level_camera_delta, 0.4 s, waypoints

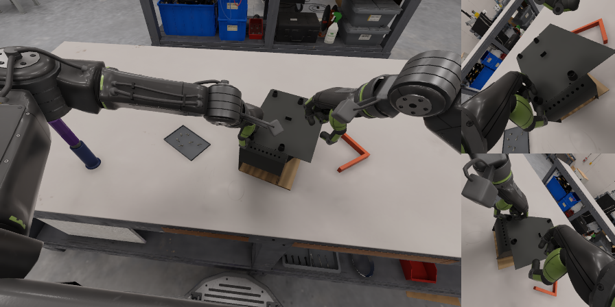R 196 361 335, -1 100 3, -40 -3 92, 15, tips 17 26 106, 17 67 108, 6 44 74, -10 40 66, -21 39 59. L 54 453 396, 2 100 3, -51 3 -86, 15, tips 17 -26 106, 17 -68 108, 7 -44 69, -10 -41 62, -21 -39 55. Base. Head 6 53. Camera 602, 0 80 60, 100 0 0

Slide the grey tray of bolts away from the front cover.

R500500500500500500501t500500500i500500500m500500499r500500500l500500500 L490466497500500500499t500500500i500501500m499500505r500501504l500500503 B500500500
